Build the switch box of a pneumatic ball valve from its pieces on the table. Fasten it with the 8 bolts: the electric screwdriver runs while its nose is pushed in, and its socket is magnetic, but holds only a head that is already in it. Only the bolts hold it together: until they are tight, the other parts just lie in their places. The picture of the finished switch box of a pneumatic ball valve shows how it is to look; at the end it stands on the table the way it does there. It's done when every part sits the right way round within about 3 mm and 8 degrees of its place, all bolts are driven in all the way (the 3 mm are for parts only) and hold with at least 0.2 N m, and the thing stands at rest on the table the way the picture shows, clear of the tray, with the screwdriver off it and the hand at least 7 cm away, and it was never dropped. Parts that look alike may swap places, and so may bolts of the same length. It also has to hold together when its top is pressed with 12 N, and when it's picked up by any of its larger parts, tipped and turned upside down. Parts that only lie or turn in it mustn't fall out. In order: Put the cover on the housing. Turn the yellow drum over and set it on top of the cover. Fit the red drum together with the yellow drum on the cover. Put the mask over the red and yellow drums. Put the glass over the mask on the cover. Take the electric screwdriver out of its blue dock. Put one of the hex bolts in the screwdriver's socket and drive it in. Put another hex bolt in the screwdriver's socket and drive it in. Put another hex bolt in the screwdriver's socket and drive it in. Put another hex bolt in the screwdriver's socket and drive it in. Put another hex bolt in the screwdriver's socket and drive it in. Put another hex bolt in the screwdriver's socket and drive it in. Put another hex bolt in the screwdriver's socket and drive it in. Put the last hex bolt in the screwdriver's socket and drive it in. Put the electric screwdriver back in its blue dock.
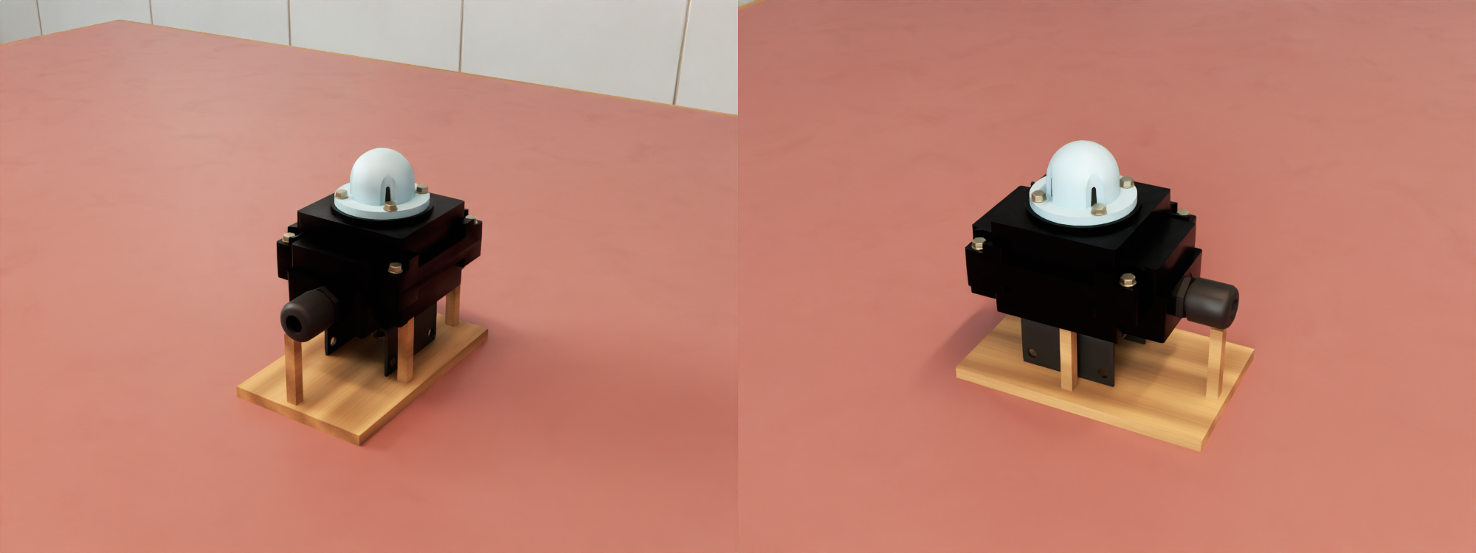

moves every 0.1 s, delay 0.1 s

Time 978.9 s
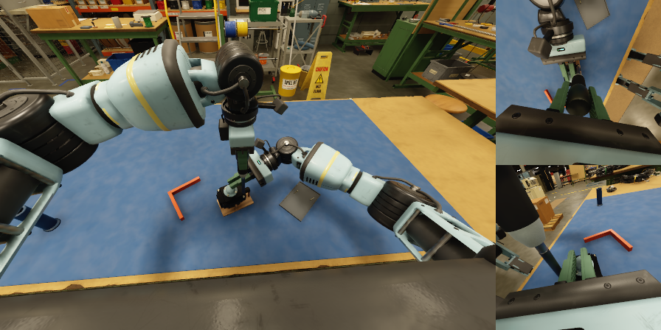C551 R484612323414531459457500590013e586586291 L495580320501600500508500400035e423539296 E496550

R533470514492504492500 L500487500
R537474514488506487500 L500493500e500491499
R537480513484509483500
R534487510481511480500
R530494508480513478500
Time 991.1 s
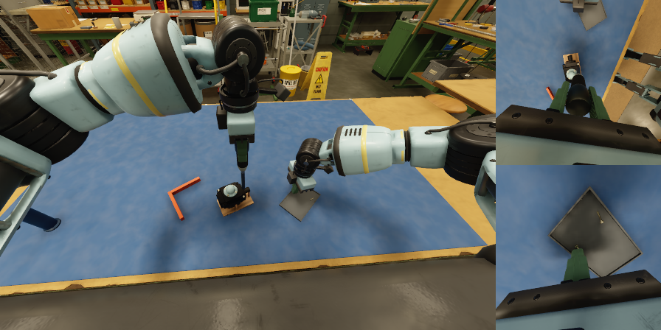C551 R546644335500600500525500403000e600549298 L495574320501600500508500400035e423534296 E496550

R510500503e504497499
R509500502
R506500501
R504500501
R502498501
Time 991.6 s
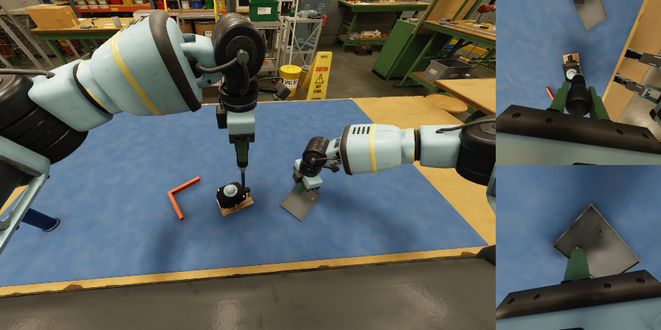C551 R550643336500600500525500403000e603547296 L495573319501600500508500400035e423534295 E496550

R501494500500500500514
R498488499500498500510
R496483497500494500500
R495484497500492500500
R495489497500492500500
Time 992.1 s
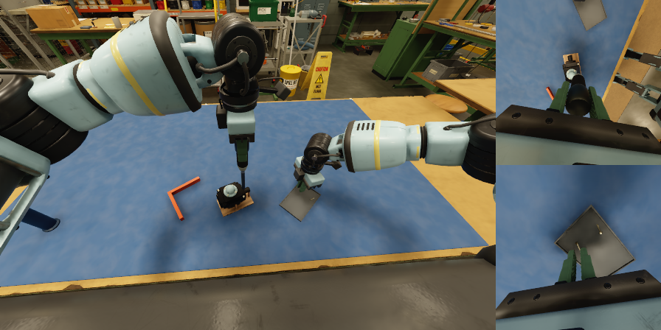C551 R550638335500600500529500404010e604545296 L495573319501600500508500400035e423534295 E496550

R497495498500494500500
hold
hold
hold
hold
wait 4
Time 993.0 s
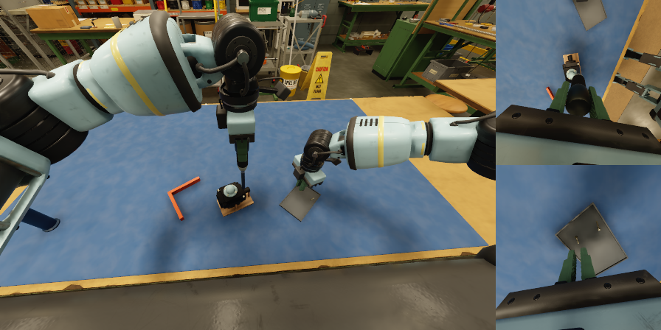C551 R549635334500600500537500407010e604543296 L495573319501600500508500400035e423534295 E496550

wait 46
R501502500
R502504500500499500500
R504509501500497500500
R505513502500495500500
R505515501
R503513500500498500500
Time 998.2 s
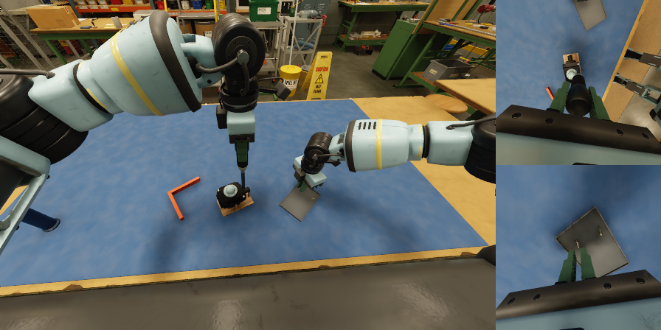C551 R550639335500600500541500409010e604545296 L495573319501600500508500400035e423534295 E496550

R501510499
R500508500
R500505501
R499503500
hold
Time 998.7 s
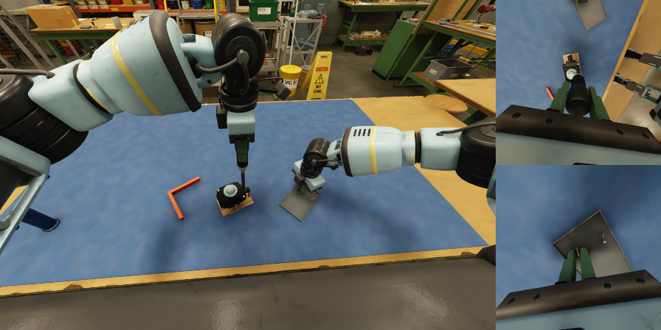C551 R551644335500600500543500410010e604548296 L495573319501600500508500400035e423534295 E496550

hold
R500501500500500500490
hold
hold
hold
hold
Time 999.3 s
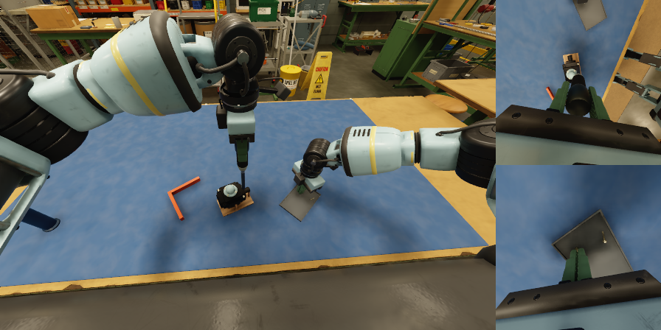C551 R551644335500600500543500410002e603548296 L495573319501600500508500400035e423534295 E496550

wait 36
R500499500 L501498501
R500495499 L503495502
R498488499500498501500e502491499 L508490503
R496483499499492504500 L516485506
R493482499499485507500 L522484509
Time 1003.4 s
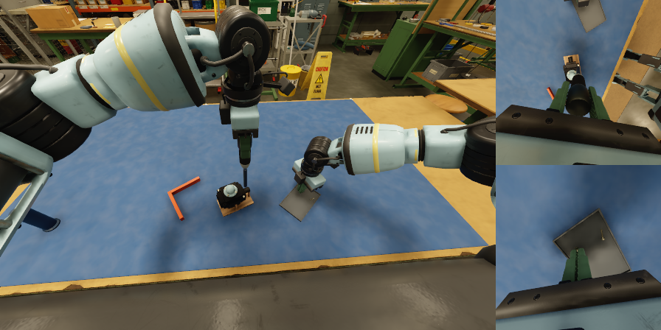C551 R550641335499600500545501411002e604547296 L498571321501600500508500400035e425533296 E496550

R490486497499478511500 L524487510
R487489497500473514500 L521492508
R486492497502472516500 L511501504
R486492497503472516500 L503506501
R486492497505472516500 L499504500
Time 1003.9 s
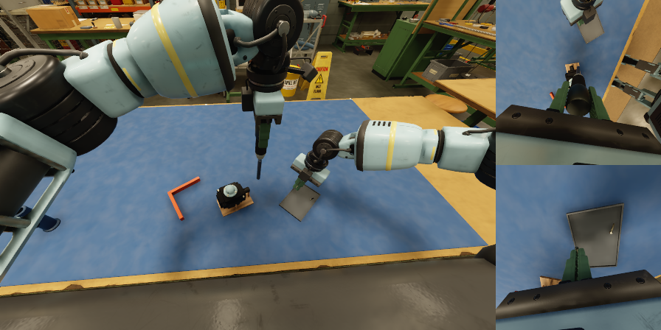C551 R544634334476597495578516440002e610547292 L507567325501600500508500400035e437529296 E496550

R486492497507472516500
R487492496508473517500
R487492496509473517500
R486492496511474517500
R486492497512475517500
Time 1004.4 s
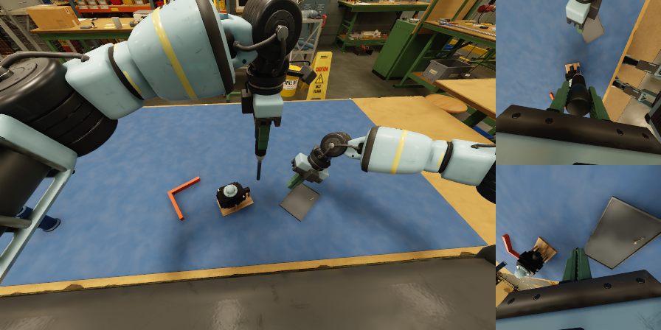C551 R536630332451587489587548489002e615554288 L507568324501600500508500400035e437530296 E496550

R487492497513476518500e504513494
R486492497515477519500
R486492497516478519500
R487492496517479518500
R487492496519480519500
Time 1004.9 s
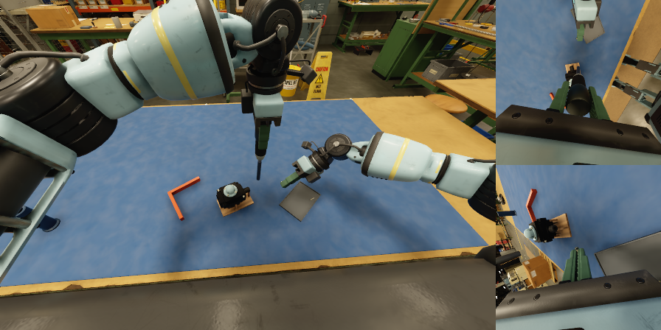C551 R529625330430570484560570539002e617562284 L507568324501600500508500400035e437530296 E496550

R487492496520481519500
R486491497520483519500
R486491497521484520500
R486492496522485520500
R486492496523487520500
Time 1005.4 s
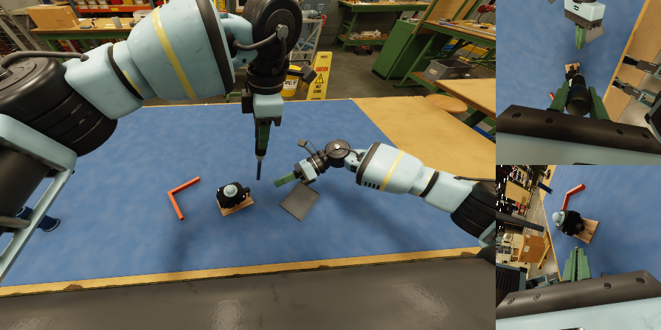C551 R522620328414548481516561578002e616573281 L507568324501600500508500400035e437530296 E496550

R486491497524489520500
R486492496524490520500
R486492496524492520500
R485492496523493519500
R484494497520495516500e487516497
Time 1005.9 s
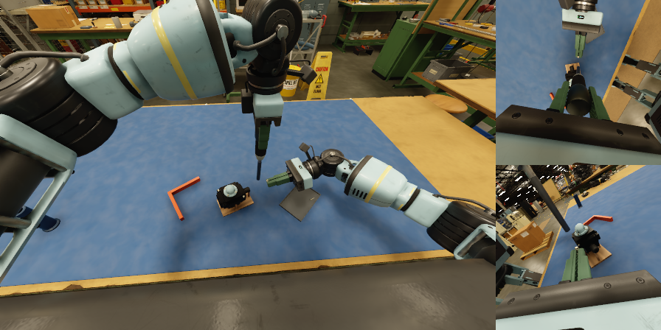C551 R514616326405522479483520597002e611585277 L507568324501600500508500400035e437530296 E496550

R483496496515497512500
R486497497507499506500
R490499497
hold
R498500500500500500500
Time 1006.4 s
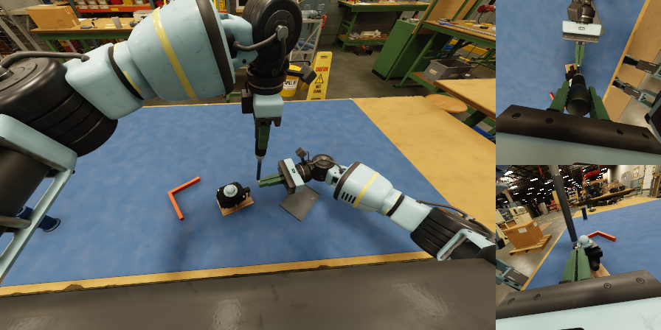C551 R507614324403512478478500598002e606591276 L507568324501600500508500400035e437530296 E496550

hold
R500500500
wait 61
L500500500
L500502500
L501504500
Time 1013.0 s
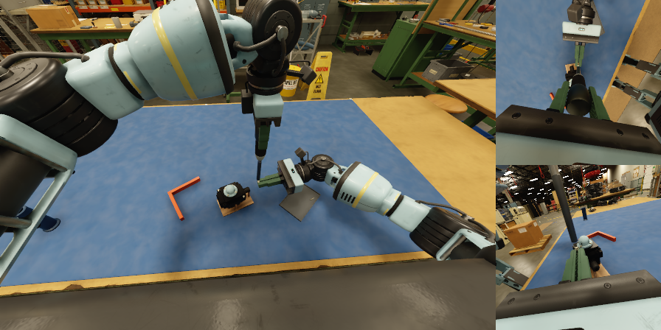C551 R507614324403512478478500598002e606591276 L507568324501600500508500400035e437530296 E496550

R500499500 L501505500
L500505500
L500504500
L500503500
L501502500
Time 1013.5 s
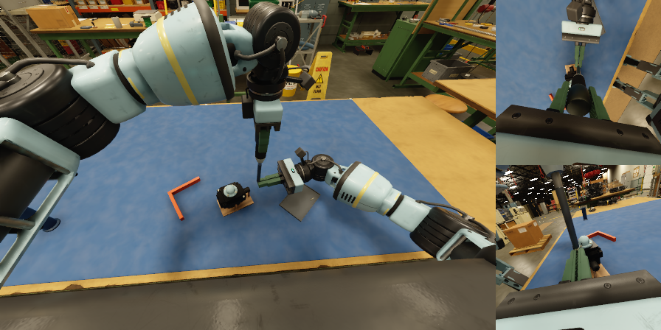C551 R507614324403512478478500598002e606591276 L507571325501600500508500400035e437531296 E496550

R500499500 L501502501
hold
L499501501
hold
L499501500
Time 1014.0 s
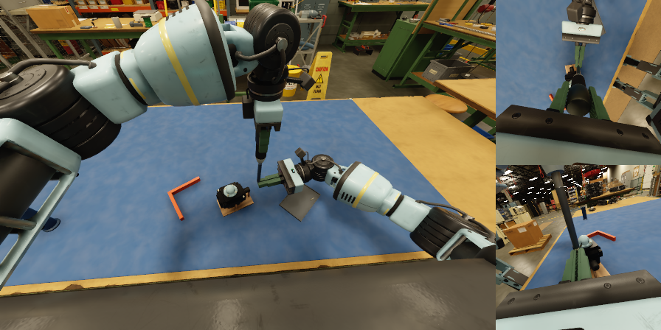C551 R507614324403512478478500598002e606591276 L507571325501600500508499400035e437532296 E496550

L499502499
hold
L500501499
L501501499
L501502500
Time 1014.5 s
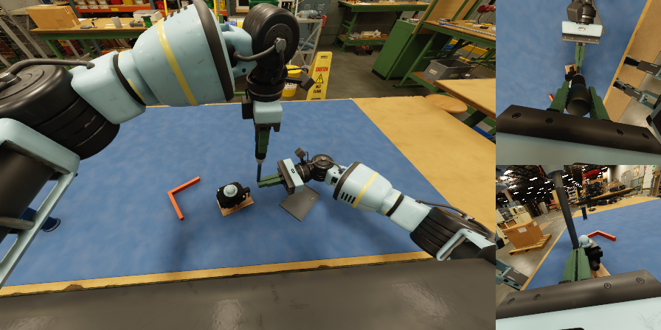C551 R507614324403512478478500598002e606591276 L507571325501600500508500400035e436532296 E496550

L500504501
L500506500
L500507500
L500507500
L501506500
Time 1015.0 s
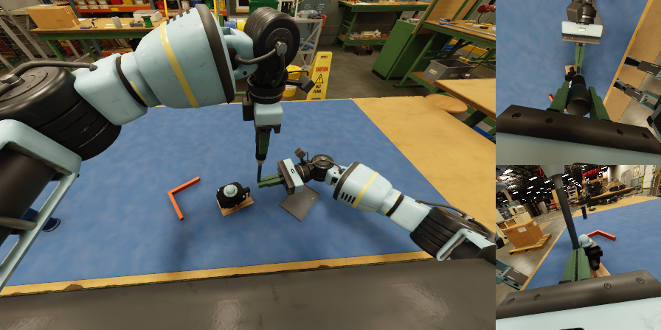C551 R507615324403513478478500598002e606591276 L508572325501600500508500400035e437532296 E496550

hold
L501504500
hold
L501503500
L501500500
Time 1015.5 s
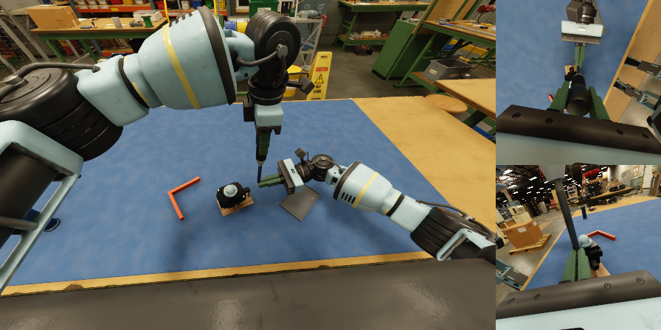C551 R507615324403512478478500598002e606591276 L508573325501600500508500400035e437532296 E496550

L501498500
hold
hold
L500501500
hold
hold
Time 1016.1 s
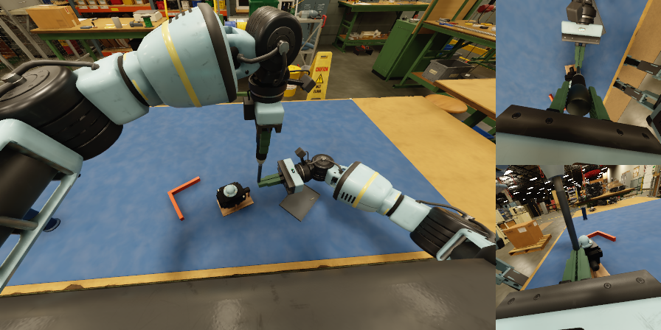C551 R507614324403512478478500598001e606591276 L508572325500600500508500400035e437532296 E496550

hold
hold
hold
hold
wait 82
R500499500500500501515
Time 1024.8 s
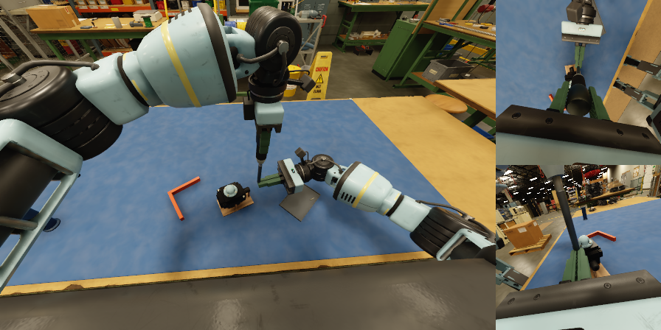C551 R507614324403512478478500598001e606591276 L508572325501600500508500400035e437532296 E496550

R500499500500500501511
hold
hold
hold
hold
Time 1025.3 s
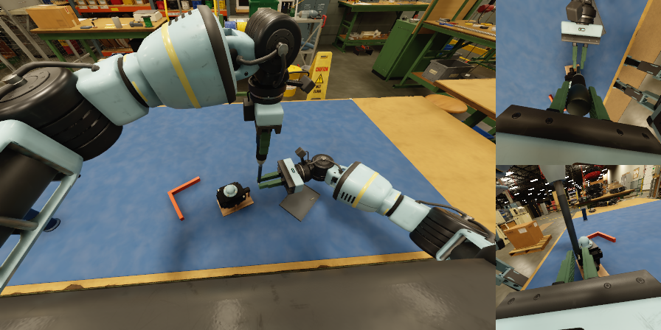C551 R507614325403511478478500598012e606591276 L508573325501600500508500400035e437532296 E496550

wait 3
L499498500
L497497499
L495495498
R500500500500501499488 L487495495
R501500499500502498500 L472496489
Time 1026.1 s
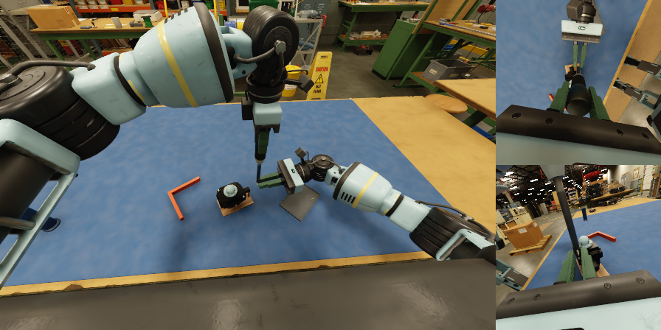C551 R507614324403511478478500598012e606591276 L507572324501600500508500400035e436532296 E496550

R497502496501504495500 L460500483
R486506491501510489500 L454505479
R477508488502513486500 L456511479
R474508489502511490500 L462516481e459509489
R476508494501506494500 L472518486
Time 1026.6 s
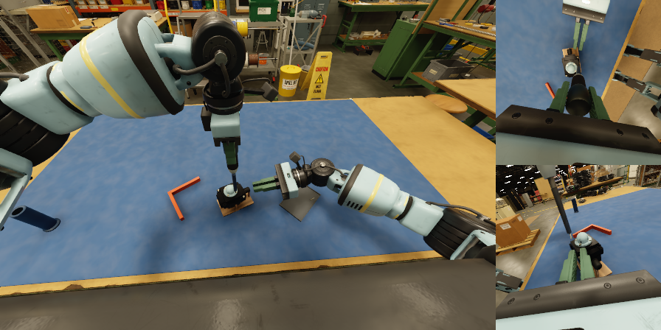C551 R502616321404526491491501600001e611588275 L487573316501600500508500400035e414535293 E496550

R480507497 L486516493
R486505500500501499500 L496511499
R491503500 L500506500
R495502500
R498504500 L500500500
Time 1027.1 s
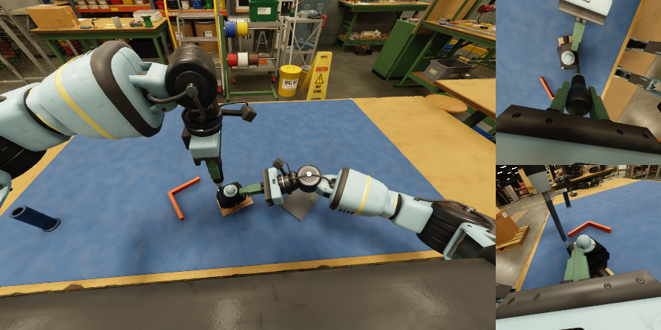C551 R492620320405531497497500600000e607588278 L479581312501600500508500400035e406539291 E496550

R500505500
R500505500
R500505500
R501506500
R501508499 L500500500
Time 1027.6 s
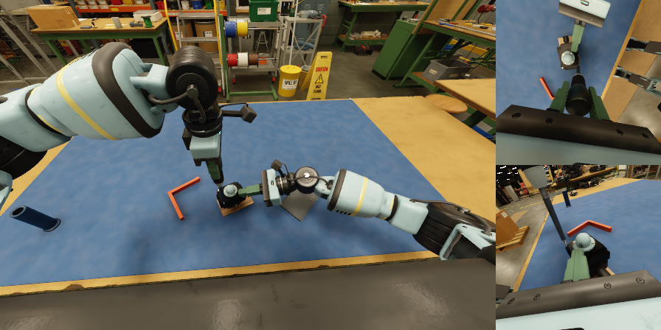C551 R491621320405531498497500600000e606589278 L479581312501600500508500400035e406539291 E496550

hold
hold
hold
hold
hold
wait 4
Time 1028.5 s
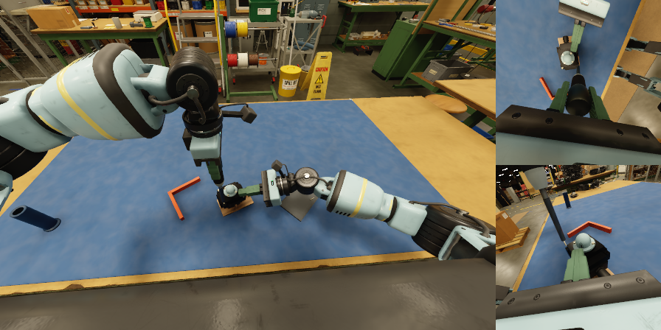C550 R491621320404529498497499600000e605590278 L479581312501600500508500400035e406539291 E496550

hold
hold
hold
hold
hold
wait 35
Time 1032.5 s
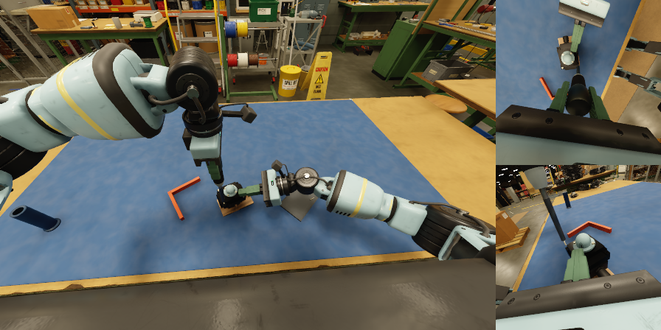C550 R491621320404529498497499600000e606590278 L479581312501600500508500400035e406539291 E496550

hold
hold
hold
hold
hold
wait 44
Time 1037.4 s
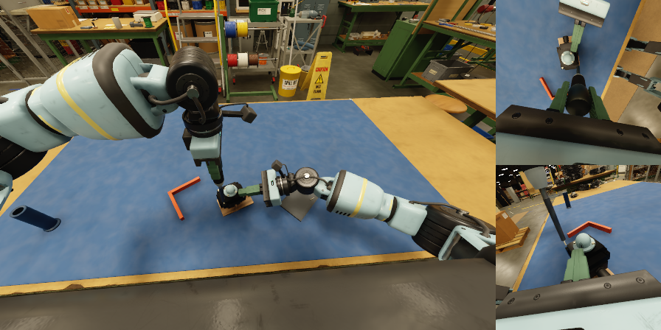C550 R491621320404529498497499600000e605590278 L479581312501600500508500400035e406539291 E496550

hold
hold
hold
hold
hold
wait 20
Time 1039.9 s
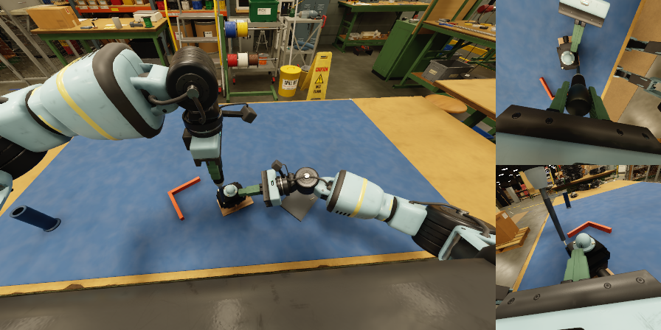C550 R491621320404529498497499600000e605590278 L479581312501600500508500400035e406539291 E496550

hold
hold
hold
hold
hold
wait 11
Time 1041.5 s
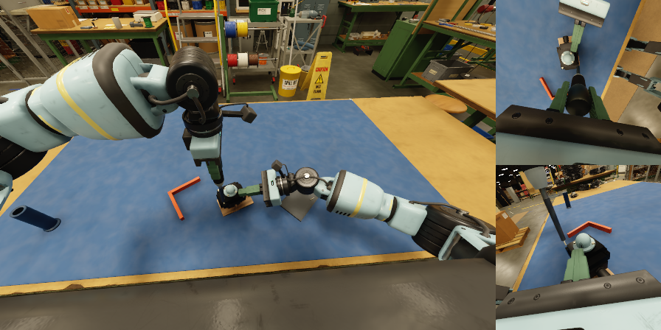C550 R491621320404529498497499600000e605590278 L479581312501600500508500400035e406539291 E496550

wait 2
L500500501
L500501501
L500502500
hold
L500501501
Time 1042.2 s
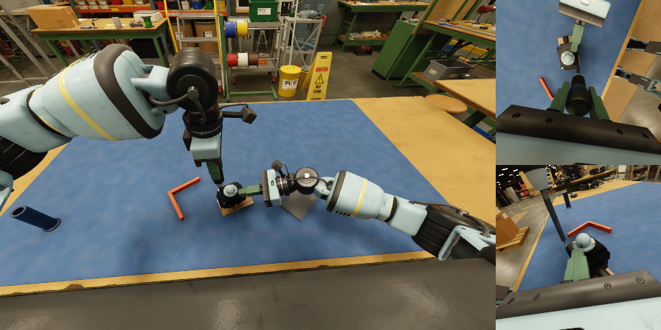C550 R491621320404529498497499600000e605590278 L479582312501600500508500400035e406539291 E496550

L500501501
L500501501
L500501501
L500501501
L500501500
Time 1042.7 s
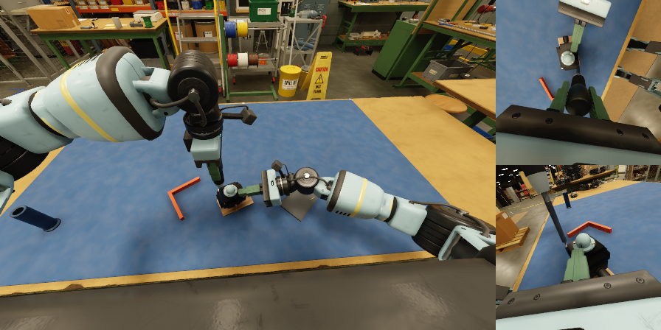C550 R491621320404529498497499600000e605590278 L479582312501600500508500400035e406540291 E496550

L501501500
L500501501
L500501501
L500501501
L500501500
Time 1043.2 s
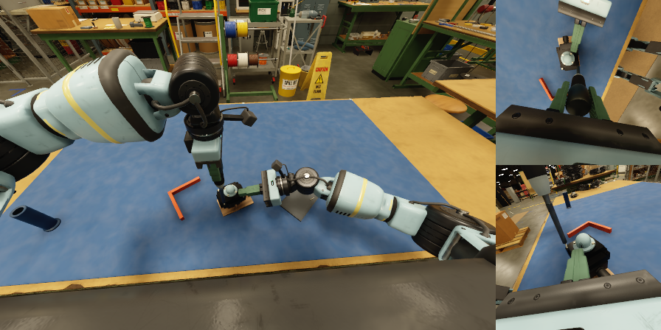C550 R491621320404529498497499600000e605590278 L479583312501600500508500400035e406540291 E496550

L500501500
L500501501
L500501501
L500501501
hold
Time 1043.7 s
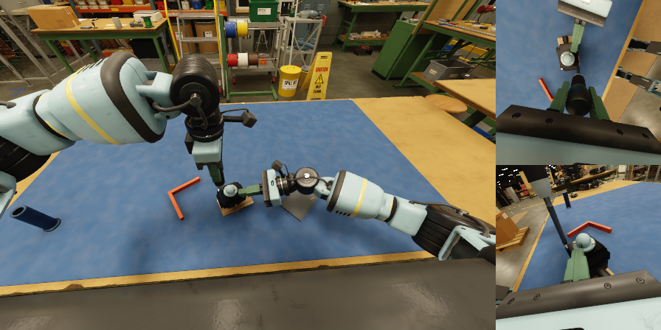C550 R491621320404529498497499600000e605590278 L479584312501600500508500400035e406540291 E496550

hold
hold
Le502518501
hold
hold
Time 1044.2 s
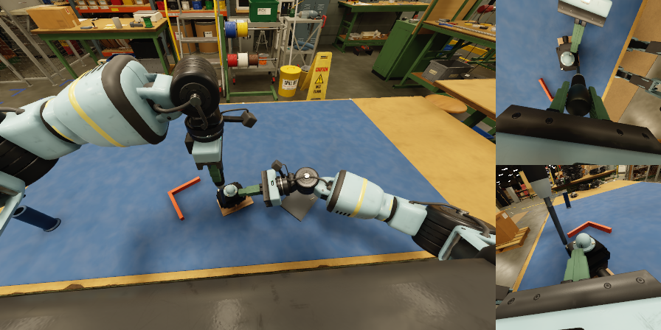C550 R491621320404529498497499600000e605590278 L479584312501600500508500400035e406543291 E496550

hold
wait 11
L500500500
L500502500
L500504501
L500504501
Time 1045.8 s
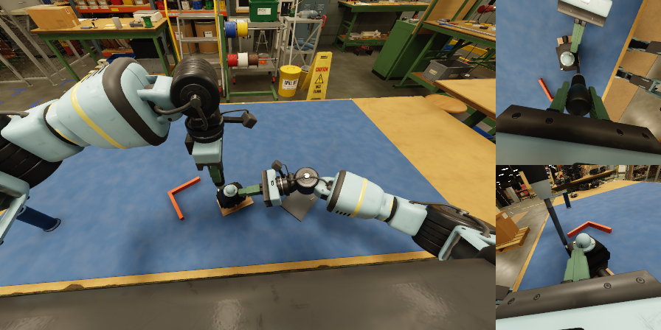C550 R491621320404529498497499600000e606590278 L479585312501600500508500400035e406545291 E496550

L500503501
L500503500
L500503500
L500504501
L500505501
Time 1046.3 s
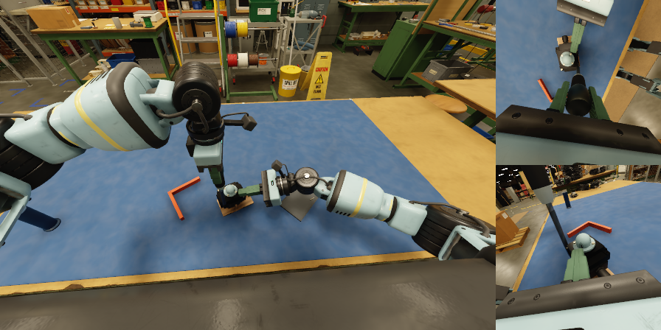C550 R491621320404529498497499600000e606590278 L479586312501600500508500400035e406546291 E496550

hold
L500504501
L500505501
hold
hold
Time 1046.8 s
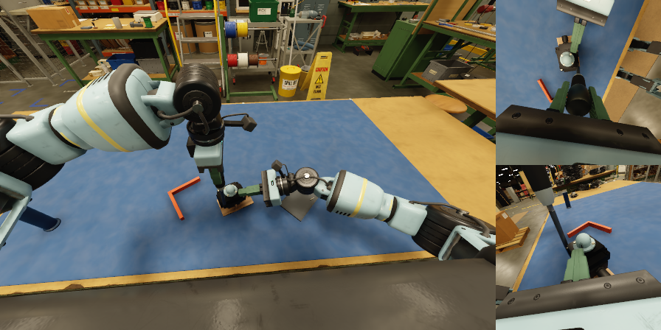C550 R491621320404529498497499600000e605590278 L479587312501600500508500400035e406546291 E496550

hold
L500505501
hold
hold
hold
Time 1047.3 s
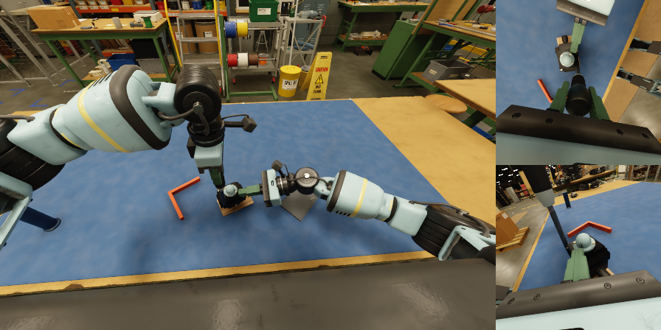C550 R491621320404529498497499600000e605590278 L479587312501600500508500400035e406547291 E496550

hold
L500505501
hold
hold
hold
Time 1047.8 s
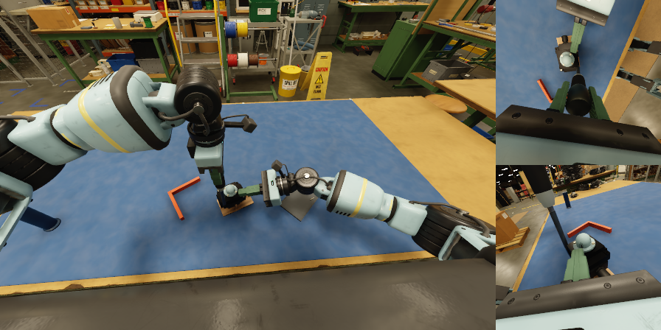C550 R491621320404529498497499600000e605590278 L480587312501600500508500400035e406547291 E496550

hold
L500505501
hold
hold
hold
